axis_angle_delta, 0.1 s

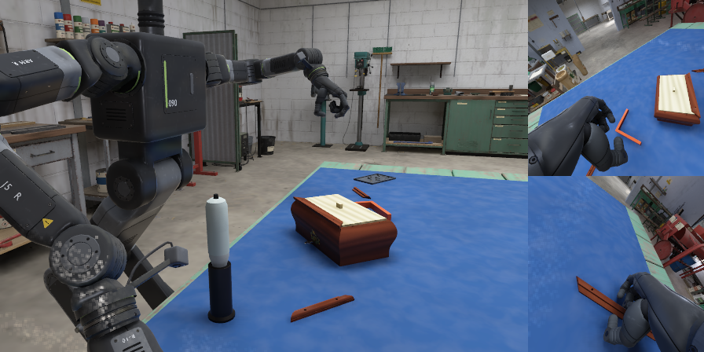R 399 -594 8, 1 1 -100, 89 -45 1, 19, tips 17 23 106, 17 71 108, 6 43 74, -10 40 66, -21 39 60. L 390 332 281, -4 -26 -97, -98 18 0, 16, tips 17 -25 106, 17 -69 108, 6 -44 75, -10 -40 66, -22 -40 59. Base. Camera 639 -885 401, -35 91 -24, 93 36 -1

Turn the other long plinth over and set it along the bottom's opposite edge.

right position: 0.1 -0.1 -0.6; gripper: 2.0; thumb: 0.0 0.0 0.0; index: 0.0 0.0 0.0; middle: 0.0 0.0 0.0; ring: 0.0 0.0 0.0; little: 0.0 0.0 -0.1
left position: 0.0 0.0 0.0; gripper: 1.7; thumb: -0.1 0.1 0.0; index: 0.0 0.0 0.0; middle: 0.0 0.0 -0.1; ring: 0.0 0.0 0.0; little: 0.0 0.0 0.0
base: 0.0 0.0 0.0
